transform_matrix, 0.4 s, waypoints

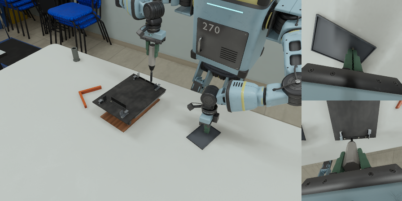R 355 -216 278, 0 0 -100, 18 -98 0, 33. L 383 160 16, -2 14 -99, -99 -14 0, 2. Base. Camera 1107 371 826, -59 -46 -67, -63 77 3
right matrix: 0.983 0.182 0.002 0.355 0.182 -0.983 -0.002 -0.216 0.001 0.002 -1.000 0.278; gripper: 0.033
left matrix: 0.141 -0.990 -0.018 0.383 -0.980 -0.142 0.136 0.160 -0.137 -0.001 -0.991 0.016; gripper: 0.002
base: 0.000 0.000 0.000

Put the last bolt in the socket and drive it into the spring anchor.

right matrix: 0.983 0.185 -0.001 0.355 0.185 -0.983 0.003 -0.215 -0.001 -0.004 -1.000 0.278; gripper: 0.001
left matrix: 0.147 -0.989 -0.018 0.384 -0.979 -0.148 0.140 0.160 -0.141 -0.003 -0.990 0.034; gripper: 0.000
